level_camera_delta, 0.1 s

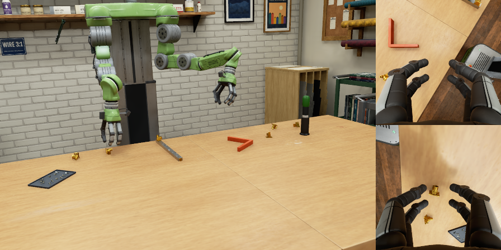R -366 418 1415, -10 99 -5, 59 2 -81, 45, tips 18 -30 147, 18 31 147, -18 30 146, -18 -30 146. L 168 311 1681, -27 91 -33, -77 0 63, 40, tips 18 28 146, 18 -28 146, -18 -28 146, -18 28 146. Base. Camera 1242, -1 25 97, 100 5 0

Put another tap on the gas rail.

R502503505498521500501t500501500i500500500m500499500r500500500 L500500500500500500501t500500500i500500500m500500500r500500500 B500500500
